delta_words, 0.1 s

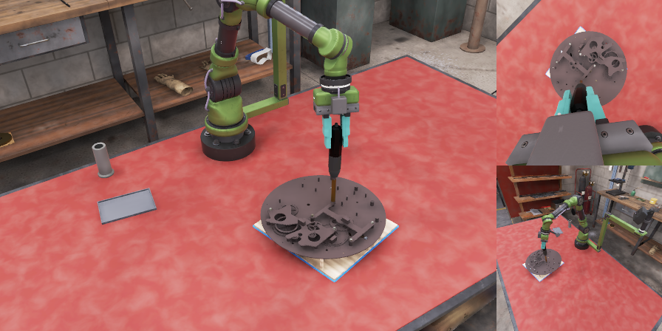R 163 678 1004, 1 97 -24, -100 0 -5, 28. Camera 917, -4 59 81, 100 6 0

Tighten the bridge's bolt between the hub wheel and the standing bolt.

R left 1 down 5 tipaway 0 close 28
